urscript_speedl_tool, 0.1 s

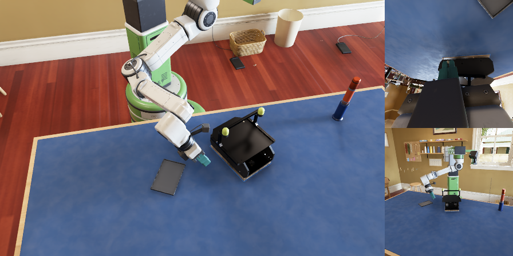R 47 942 661, 54 84 0, -41 26 87, 5. Base. Camera 1819, 0 75 66, 100 0 0

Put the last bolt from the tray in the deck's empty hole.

speedl(in_tool([-0.188, -0.094, -0.002, -0.51, 0.44, -0.79]), a=5)
rq_move(255)
set_base([0.000, 0.000, 0.00])
